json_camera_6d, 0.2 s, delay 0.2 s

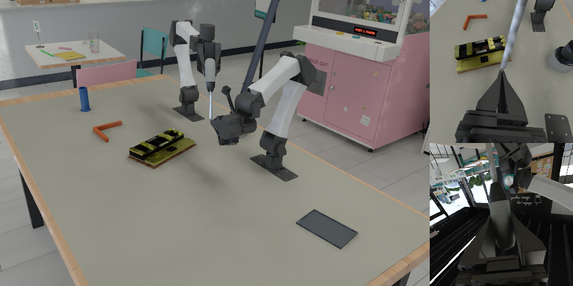R -17 -249 1394, 9 48 -87, 100 -2 10, 37. L -7 -76 1377, -60 15 79, 80 -2 61, 2. Camera 723, 3 -89 -45
{"right": {"position": [-0.017, -0.249, 1.394], "rotation": [-0.033, 0.874, 0.484, 0.995, -0.016, 0.096], "gripper": 0.037}, "left": {"position": [-0.007, -0.076, 1.377], "rotation": [-0.106, -0.989, 0.107, 0.795, -0.019, 0.606], "gripper": 0.002}}

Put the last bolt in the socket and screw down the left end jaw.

{"right": {"position": [-0.017, -0.250, 1.394], "rotation": [-0.034, 0.875, 0.483, 0.995, -0.015, 0.097], "gripper": 0.027}, "left": {"position": [-0.008, -0.077, 1.377], "rotation": [-0.101, -0.989, 0.105, 0.794, -0.017, 0.608], "gripper": 0.000}}
